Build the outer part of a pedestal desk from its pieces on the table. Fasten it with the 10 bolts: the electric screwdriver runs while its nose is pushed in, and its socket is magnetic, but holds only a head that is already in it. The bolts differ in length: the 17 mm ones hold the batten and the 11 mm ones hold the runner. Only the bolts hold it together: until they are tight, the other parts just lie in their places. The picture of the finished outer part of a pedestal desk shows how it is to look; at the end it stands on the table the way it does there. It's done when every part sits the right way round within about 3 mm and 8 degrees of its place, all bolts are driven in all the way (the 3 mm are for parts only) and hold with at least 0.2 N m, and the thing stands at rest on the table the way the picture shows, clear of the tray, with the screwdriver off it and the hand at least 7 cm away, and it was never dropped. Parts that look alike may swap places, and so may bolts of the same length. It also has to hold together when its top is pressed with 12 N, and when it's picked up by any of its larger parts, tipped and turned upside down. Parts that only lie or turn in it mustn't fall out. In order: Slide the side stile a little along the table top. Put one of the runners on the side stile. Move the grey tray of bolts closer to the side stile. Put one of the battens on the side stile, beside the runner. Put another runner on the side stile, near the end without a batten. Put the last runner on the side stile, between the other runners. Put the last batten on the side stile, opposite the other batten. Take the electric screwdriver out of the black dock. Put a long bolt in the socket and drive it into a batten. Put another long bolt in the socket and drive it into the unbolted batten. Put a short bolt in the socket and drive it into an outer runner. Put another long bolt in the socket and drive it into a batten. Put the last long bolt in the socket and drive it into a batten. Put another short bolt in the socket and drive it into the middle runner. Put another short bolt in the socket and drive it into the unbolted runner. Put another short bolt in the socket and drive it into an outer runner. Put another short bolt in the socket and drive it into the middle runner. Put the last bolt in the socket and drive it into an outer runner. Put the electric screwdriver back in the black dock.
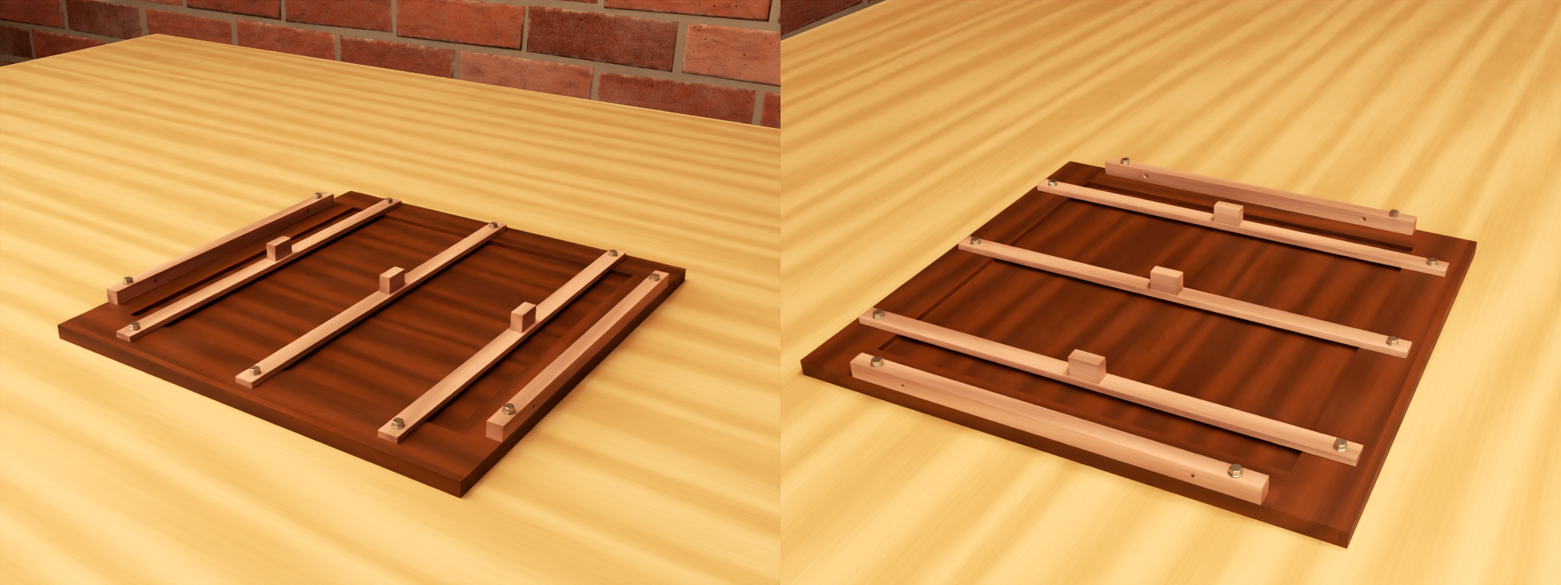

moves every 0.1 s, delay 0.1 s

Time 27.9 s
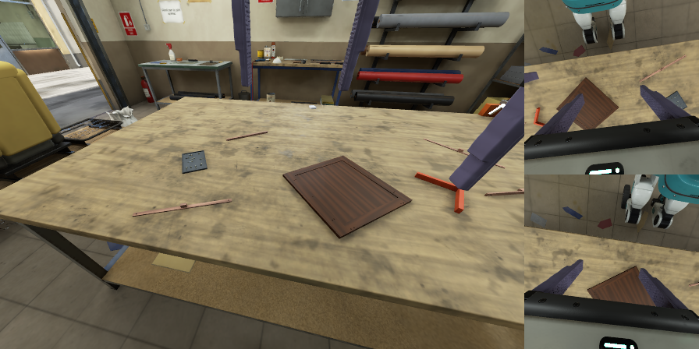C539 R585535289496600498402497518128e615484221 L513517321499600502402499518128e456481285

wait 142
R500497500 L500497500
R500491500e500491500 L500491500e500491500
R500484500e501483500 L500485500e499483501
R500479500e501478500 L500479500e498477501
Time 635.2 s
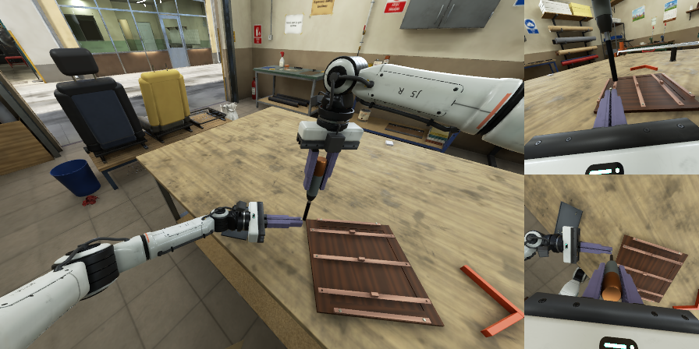C539 R538578338498600499600502507030e587519281 L538624338599513504504499400002e416589286

R497502501
R500503500
hold
hold
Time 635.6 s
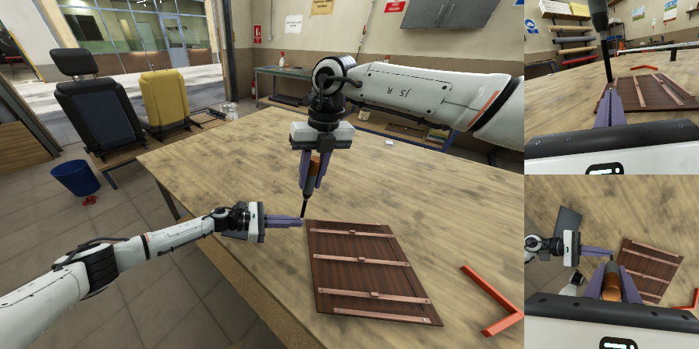C539 R535577339503600504600497506030e584518281 L537624338599513504504499400002e416589286

hold
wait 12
L499498499
L498496498
L499495499
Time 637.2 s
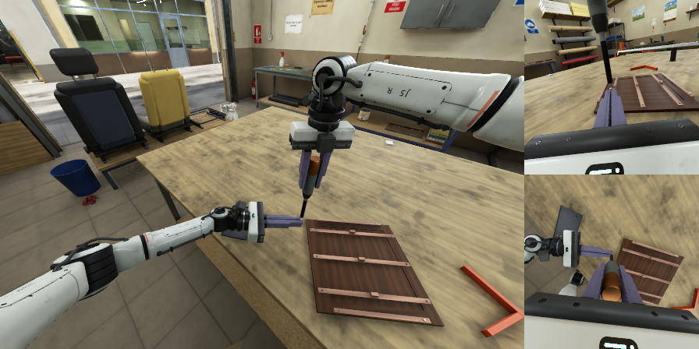C539 R535577339502600504600497507030e584518281 L537624337599513504504499400002e416589286

L500495500
L500495500
L499495500
L499496500
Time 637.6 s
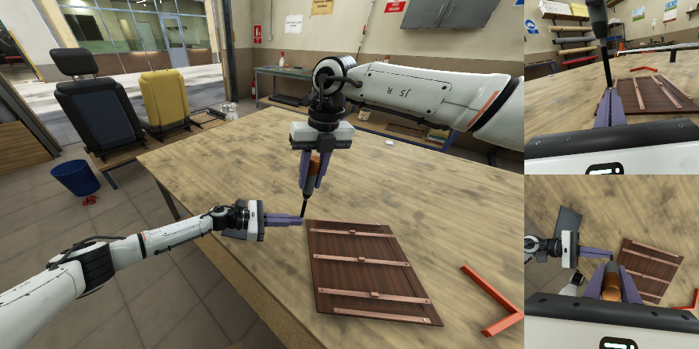C539 R535577339502600504600497507030e584518281 L537621337599513504504499400002e415588286

L500497500
L501496499
L500496499
L500496500
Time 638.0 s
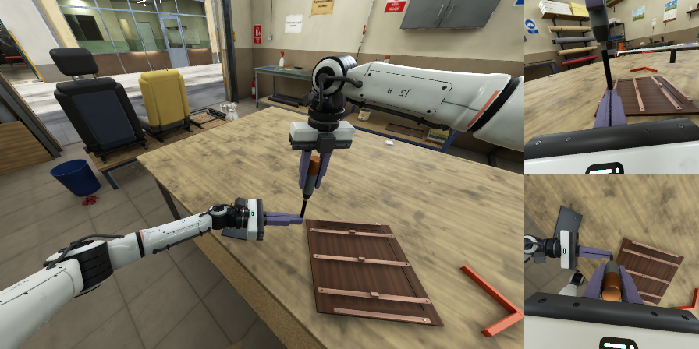C539 R535577339502600504600497507030e584518281 L537620337599513504504499400002e414587286

L500496500
L500496500
L500496500
L500496500
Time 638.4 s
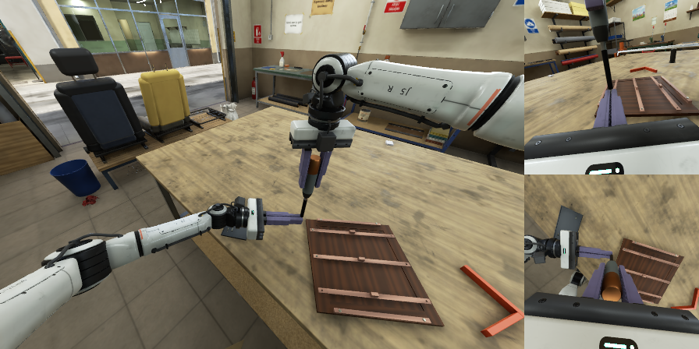C539 R535577339502600503600498507030e584518281 L537619337599514504504499400002e413587287

L501496500500500498500
L501496500501500496500
L501496500501500495500
L501496499500500494500
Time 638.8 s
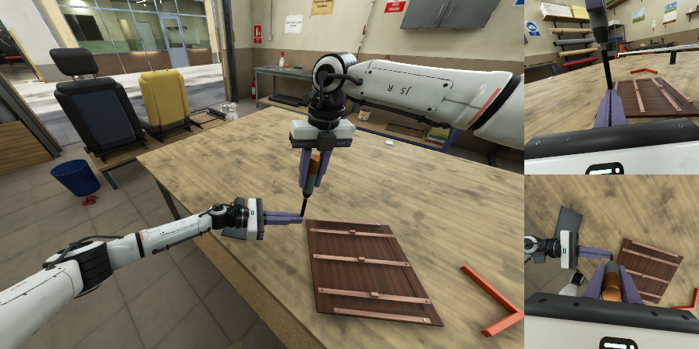C539 R535576339502600504600497507030e583518281 L537619337599511504504499400002e414588286

L501496499500500494500
L500499499
L500501500500500498500
L501502500
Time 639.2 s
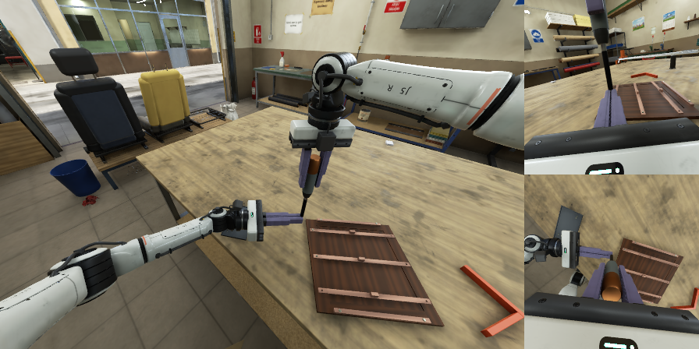C539 R534576339502600503600497507030e583518282 L537618337600506504504499400001e416591284

L501502499
hold
hold
hold
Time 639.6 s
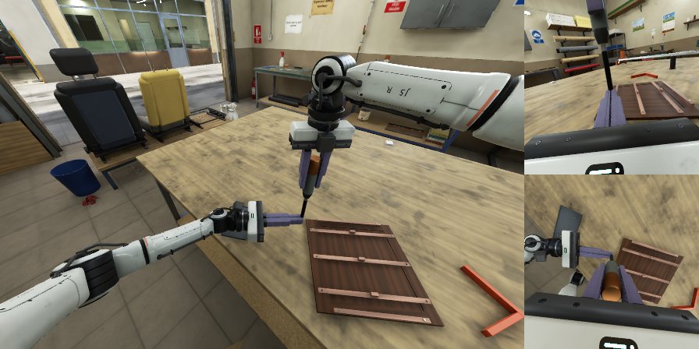C539 R535577339503600503600497507030e583518282 L538619337600505504504499400001e416592284

hold
hold
hold
hold
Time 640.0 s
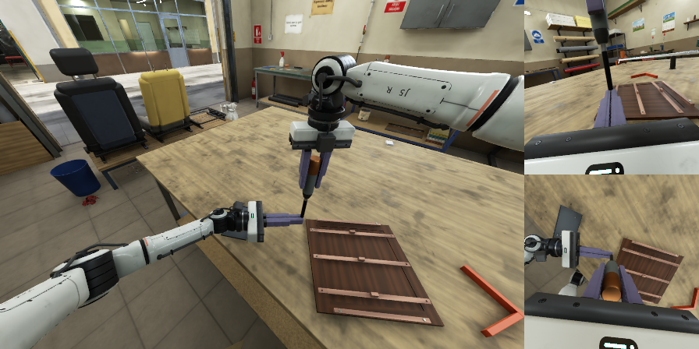C539 R535577339503600503600497507030e583518282 L538619337600505504504499400001e416592284

hold
hold
hold
hold
hold
L500500500
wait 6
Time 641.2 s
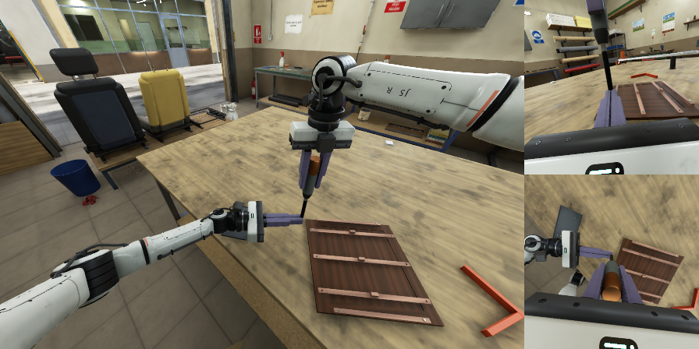C539 R535577339503600503600497507030e584518282 L537619337600505504504499400001e417592283

hold
hold
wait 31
L500500500500500500514
L500500500500500500509
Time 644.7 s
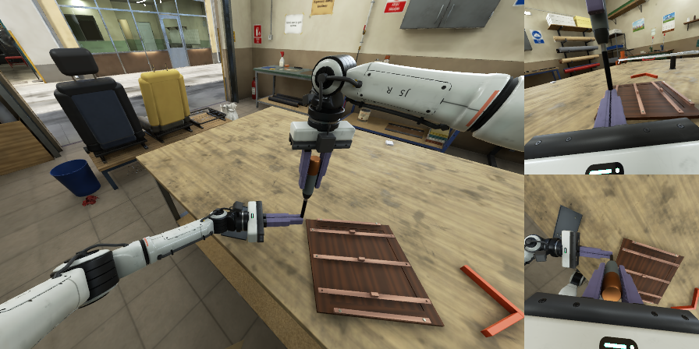C539 R535577339503600503600497507030e584518282 L537619337600505504504499400001e417592283

hold
hold
L496501500
L489502499
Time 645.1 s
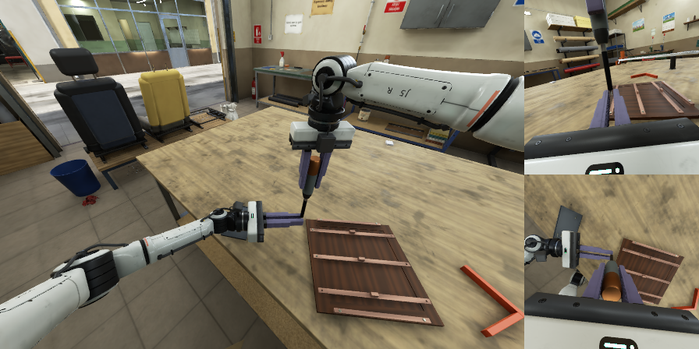C539 R535577339502600504600497507030e584518282 L537619337600505504504499400010e417592283

L484503499
L483503499
R502501494 L483501501503500503500
R504504483 L483497505507500508500
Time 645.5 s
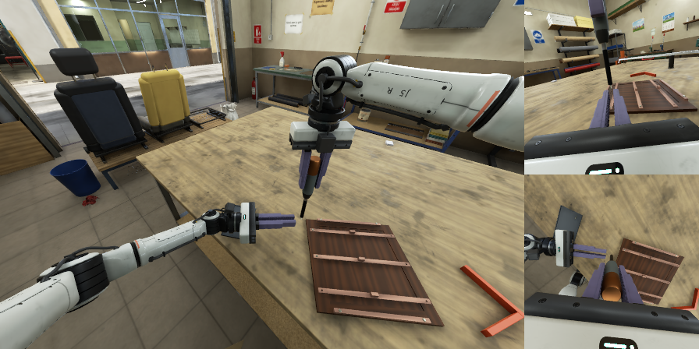C539 R535577338502600504600497507030e584518281 L530621337600505505505499400010e413591282

R507507470e525496488 L480492509512500514500
R510511458 L474489512517500520500
R511514452 L470488513519502523500
R511514452 L468488514519504524500e477443516
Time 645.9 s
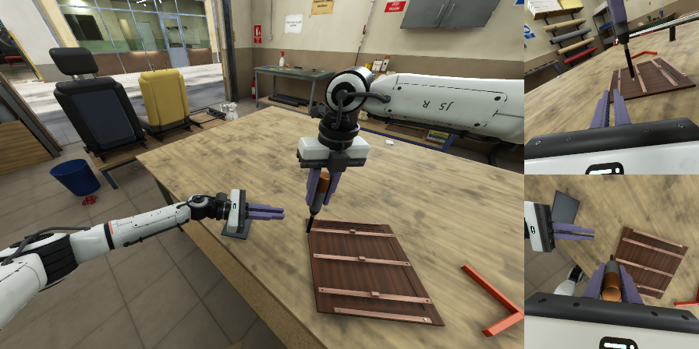C539 R538580326503600505600497507030e595516276 L522617341597524507503518402010e401579285

R511515451 L467488515518505524500
R511516449 L467488516517506525500
R510516454 L468490515516508525500
R509514464 L469489515515509525500
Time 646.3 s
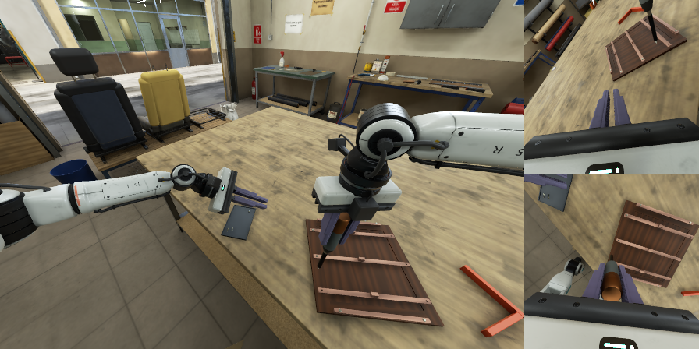C539 R542588304502600505600497507030e608518268 L506613348582555513485543411010e393557291

R505513477 L471492514514511526500
R502511490 L474494513513512526500
R500510497 L477497512511513526500
R499507500 L479499511510514526500
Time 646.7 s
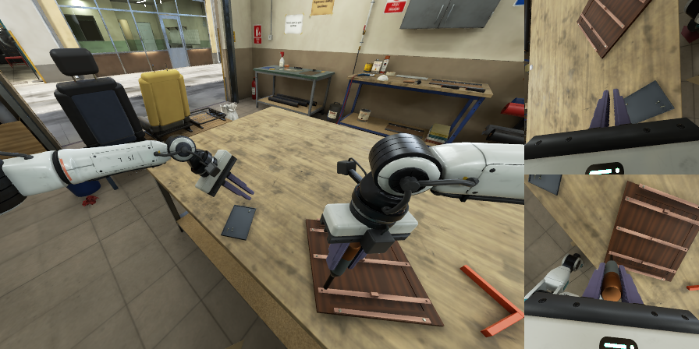C539 R545595293502600504600497506030e614521264 L490609356554582517449548429010e394543295

R499504500 L483501511511516523500e517482512
R500501500 L486504513515519517500
L492508513517522513500
L497514512517523512500
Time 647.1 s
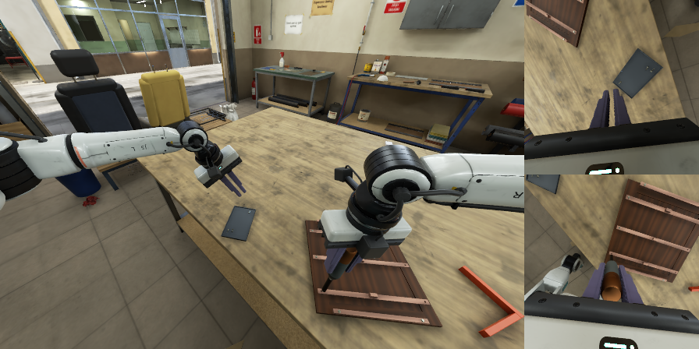C539 R545598293502600504600497507030e613523265 L483611361534592522423540451010e400538299

L503519512517522513500
L507525511516522514500
L510527511515522515500
L511528511515521516500
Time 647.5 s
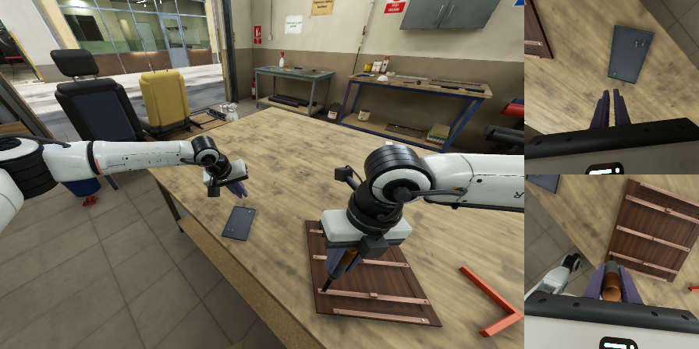C539 R545598293502600504600497507030e613523265 L484620368524590536404527496010e405539302

L511529510514520516500e524505511
Re499501499 L510529509512519515500
L507524507509514511500
L503520503504506505500
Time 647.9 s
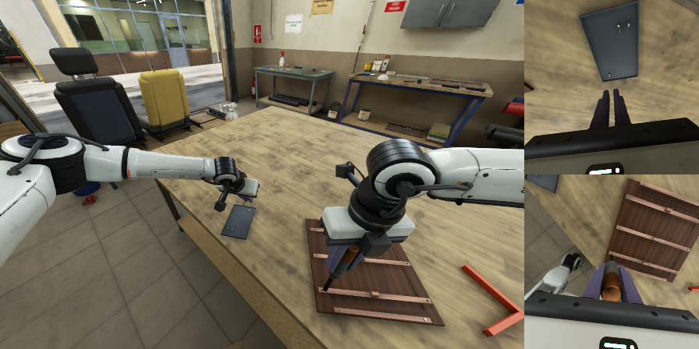C539 R545596293502600504600497507030e613522264 L490630373516586548404502529010e415541306

L500516500
hold
hold
hold
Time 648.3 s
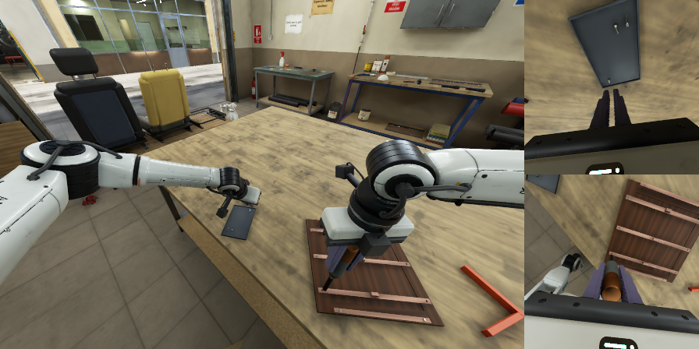C539 R545597293502600504600497507030e613521265 L490636373515586549405499531010e419544307

hold
hold
hold
hold
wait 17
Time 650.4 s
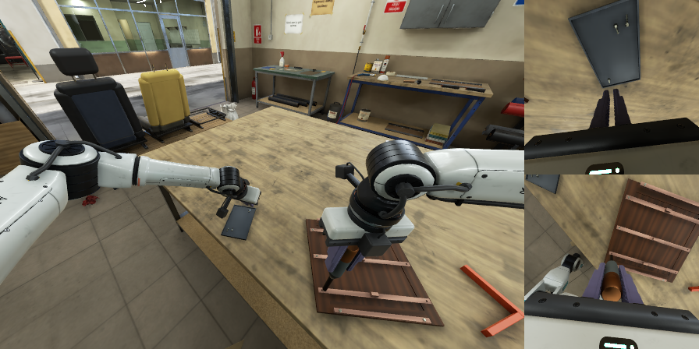C539 R545597293502600504600497507030e613521265 L490635373515586549405499531010e418544307

R500500501
R500501502
R499502502
R499502502
R500502501
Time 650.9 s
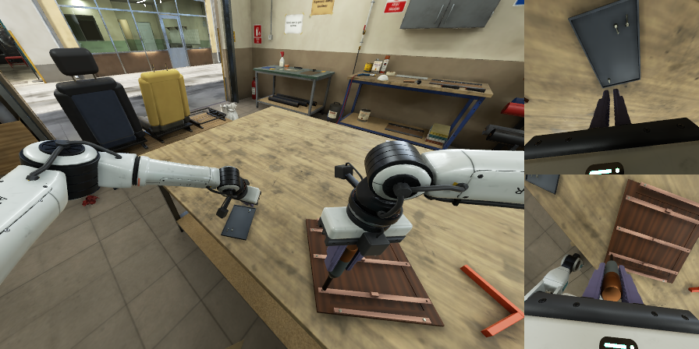C539 R545597294502600504600497507030e613522265 L490635373515586549405499531010e418544307

R500502501
R500502501 L500503499
R500502500 L500508497
R500502500 L500511497
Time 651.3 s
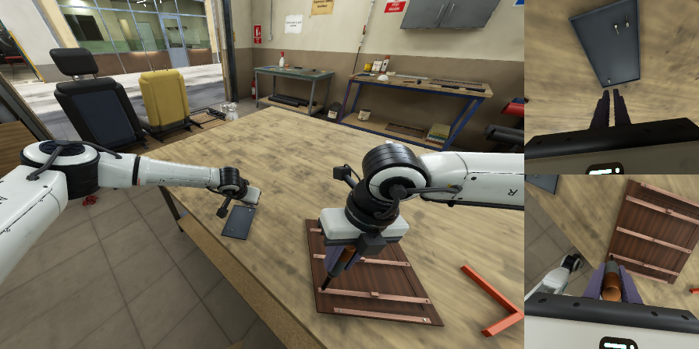C539 R545599294502600504600497507030e613522265 L490636373515586549405499531010e418544307

R500501500 L501510498500501500500
R500501500 L500507499
R499502500 L499505500
R499502499 L499503500
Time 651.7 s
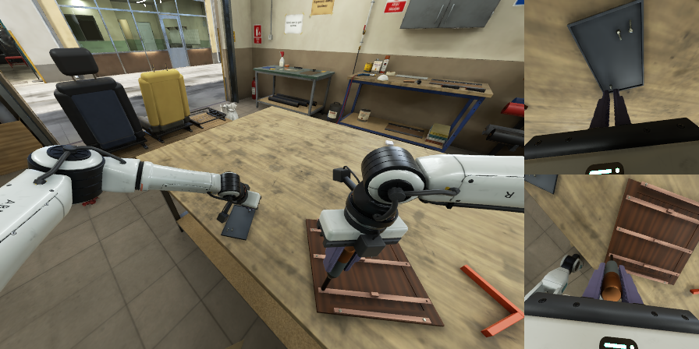C539 R545600294503600504600497507030e613523266 L490640372515586549405499532010e419546307

R500502500 L500503500
R500501500 L500503500
R500500500 L500501500
hold
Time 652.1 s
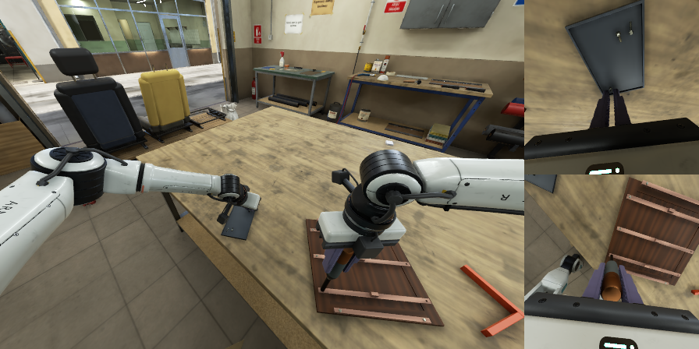C539 R545601294502600504600497507030e613524266 L490641372515586549405499532010e419547307

hold
L500501500500500500490
hold
hold
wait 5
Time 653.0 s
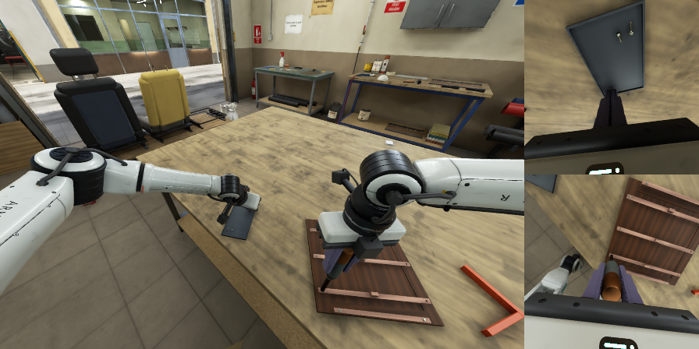C539 R545601294502600504600497507030e613524266 L490641372515586549405499532002e419547307

hold
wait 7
L498499498500499500500
R500502500 L492492490500496500500
R501505499 L486487481500494500500
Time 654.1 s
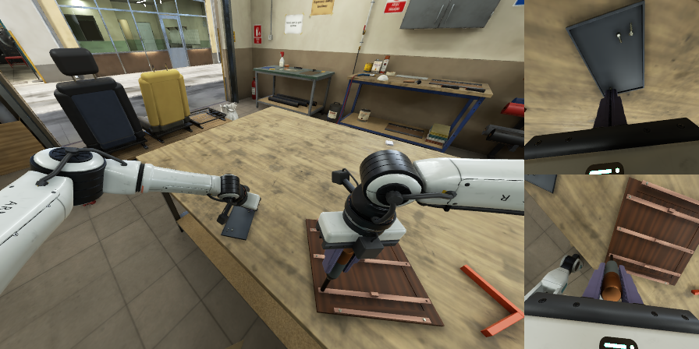C539 R545601294502600504600497507030e613524266 L490641372515586549405499531002e419547307

R501506498 L481492473500492500500
R501506498 L481500471500491500500
R500506499 L488507482500494500500
R500506499 L496511495
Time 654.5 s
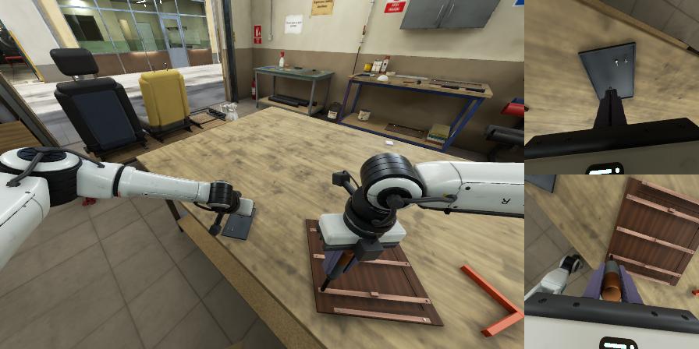C539 R545602294502600504600497506030e613524266 L482638361510586551402499520002e410545304

L499509500
R500505498 L501504500500500500514
R501506498 L501502500500500500508
hold
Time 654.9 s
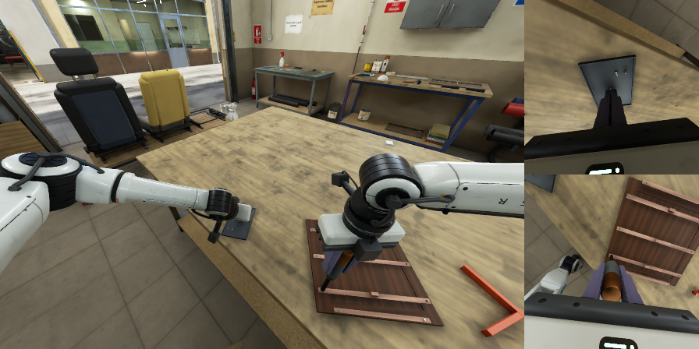C539 R545602294503600504600497506030e613524266 L481641360508586551402499518002e410547304

hold
R501506499
hold
R501506499 L500500501499500500500
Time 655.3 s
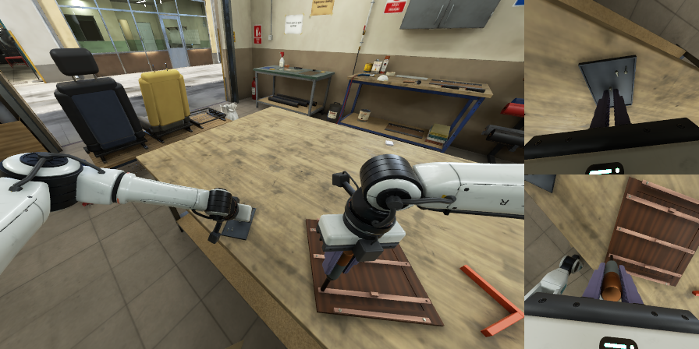C539 R545602294502600504600497507030e613524266 L481641360508586551402499518009e411547304

L500500501495500501500
R500506499 L500499501491500502500
L500498501487500503500
R500506498 L500499500484500504500
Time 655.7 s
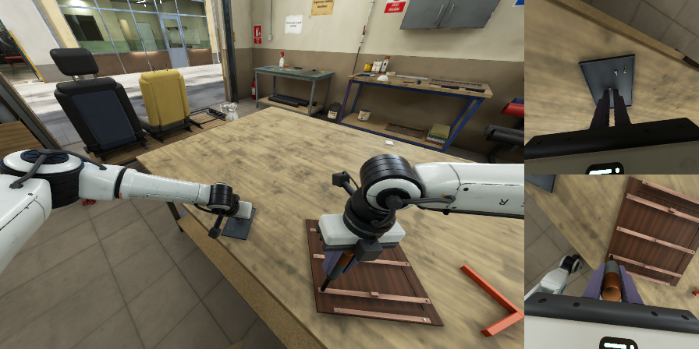C539 R545602294502600504600497507030e613524266 L481642360507589545402499518009e412546305

R501506498 L501501500483500504500
L501501501484500503500
R501507499 L501502500484500503500
L501503500485500503500
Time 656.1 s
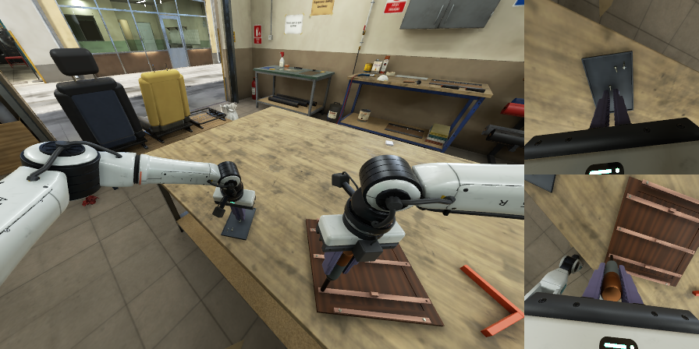C539 R545602294502600504600497507030e613524266 L481642359502598521402498519009e420544308

L501503500488500503500
R501507498 L500503499492500502500
L500503500496500501500
L500502501
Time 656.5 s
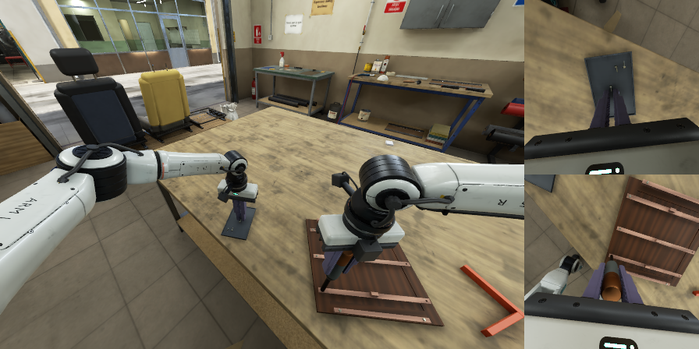C539 R545603294502600504600497507030e613525266 L481644358499600503402498519009e429547310

hold
hold
hold
L500500500500500500503
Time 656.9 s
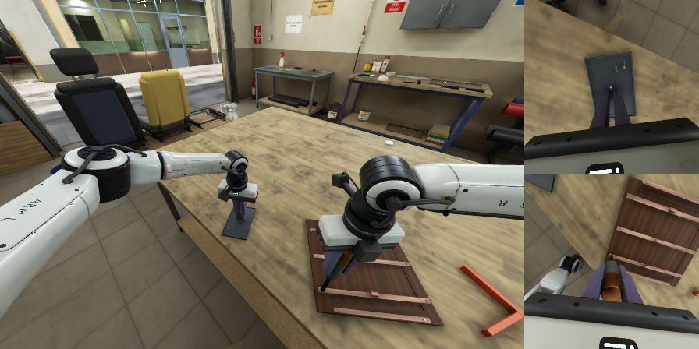C539 R545603294502600504600497507030e613525266 L481644359498600502402498519009e429548310

L500500500500500500503
R500507498 L500500501500500500503
L500501501500500500503
L500501500500500500495
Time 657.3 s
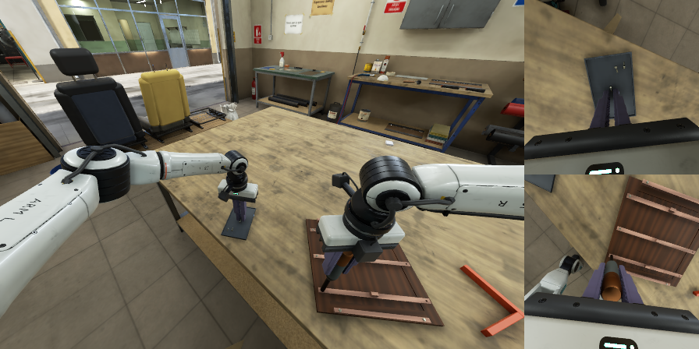C539 R545603294502600504600497507030e613525266 L481644359498600502402498519012e429548310

hold
hold
hold
hold
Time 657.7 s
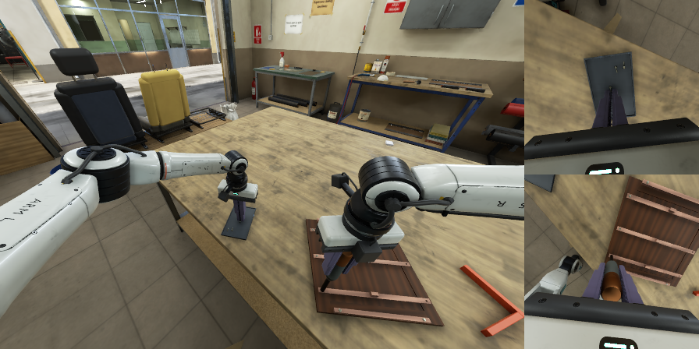C539 R545603294503600505600497507030e613525266 L481644359498600502402498519004e429548310

hold
hold
hold
hold
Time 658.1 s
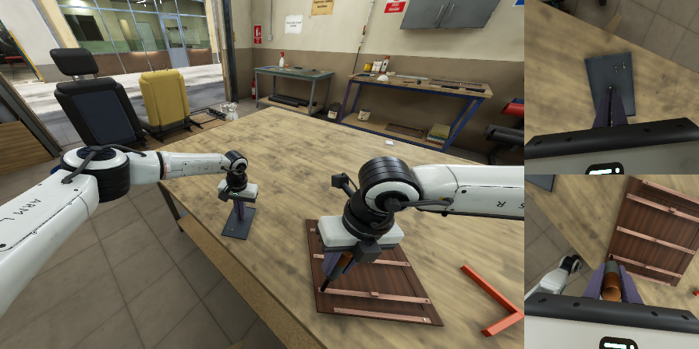C539 R545603294503600505600497507030e613525266 L481644359498600502402498519004e429548310

hold
R501506499
hold
R501506498
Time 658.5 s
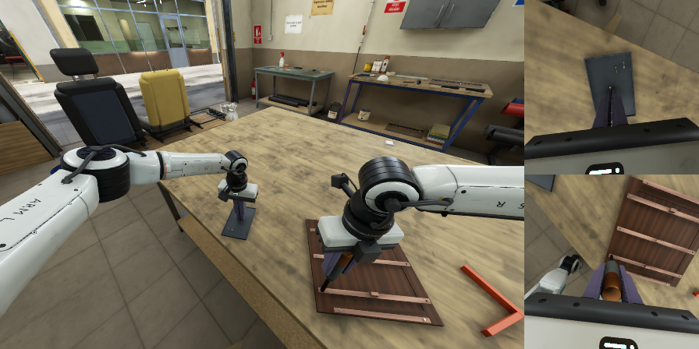C539 R545603294503600504600497508030e613525266 L481644359498600502402498519004e429548310

hold
hold
R501507499 L500500499
L500500497
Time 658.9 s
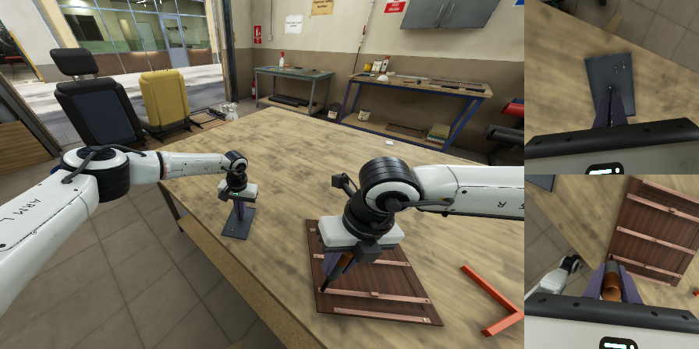C539 R545603294502600505600497507030e613525266 L481644359498600502402498519004e429548310

L499501497
hold
L500501500
L500502500500500500495
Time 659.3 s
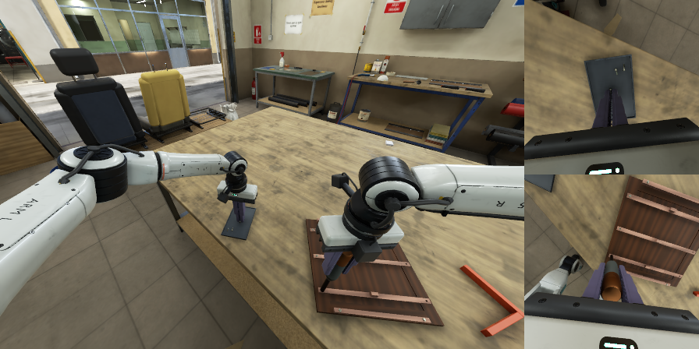C539 R545603294502600504600497507030e613525266 L480644357498600502402498519004e428547309

hold
hold
hold
hold
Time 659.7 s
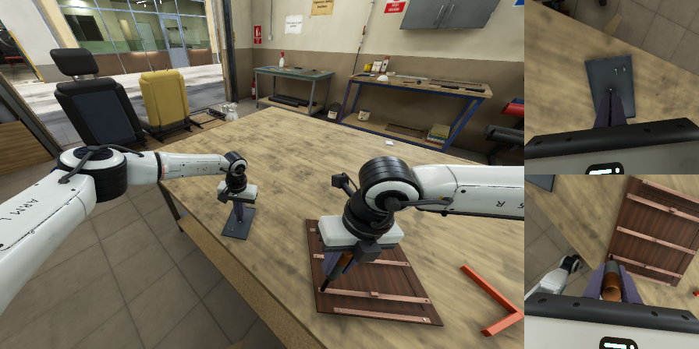C539 R545603294502600504600497507030e613525266 L481644358498600502402498519002e428547310

hold
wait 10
R501504499
R500501499500500500500
R500498500
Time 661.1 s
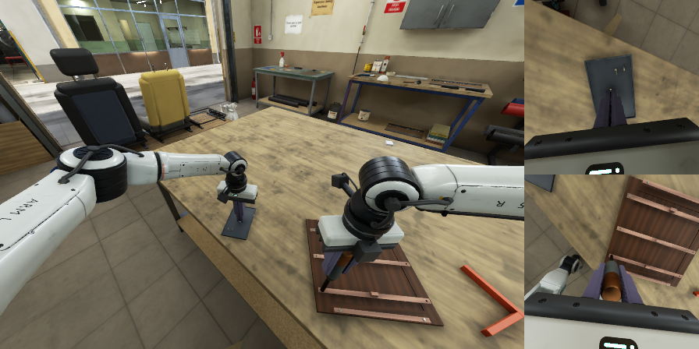C539 R545603294502600504600497507030e613525266 L481644357498600502402498519002e428547309

R499498502499500500500 L501500500
R498500506495500499500 L503494498
R498500510492500498500 L508489496500498498500
R498501512490500498500 L514488495500491493500
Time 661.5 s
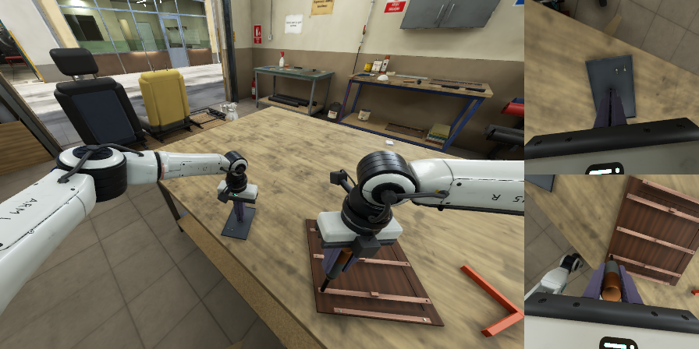C539 R544602296503600500600497507030e611525267 L481643357498600502402498519002e428547309

R497501514489500497500 L518490494499485488500
R496502515488500497500 L519493494498480484500
R496503516488500497500 L520495494496477481500
R497503515488500497500 L520495494495477480500
